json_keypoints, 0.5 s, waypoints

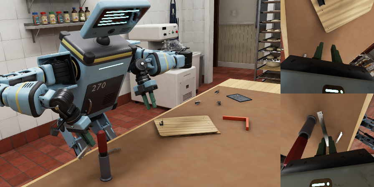R 405 -358 882, 14 38 -91, -99 -3 -16, 10. L 403 27 914, 42 -10 -90, 90 18 40, 27. Base. Camera 1190 -922 1352, -64 71 -29, 75 65 -6
{"right": {"points": [388.2, -404.2, 991.7, 419.9, -358.0, 884.5, 390.3, -358.8, 879.6]}, "left": {"points": [353.3, 38.2, 1022.6, 424.4, 30.8, 923.4, 382.4, 22.3, 904.9]}, "base": [0.0, 0.0, 0.000]}

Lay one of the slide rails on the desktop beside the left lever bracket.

{"right": {"points": [421.4, -335.0, 1025.0, 450.8, -266.9, 930.1, 431.1, -263.8, 928.3]}, "left": {"points": [340.3, -18.9, 1061.1, 436.2, -42.0, 988.4, 400.8, -33.8, 955.6]}, "base": [-0.1, 0.1, 0.000]}
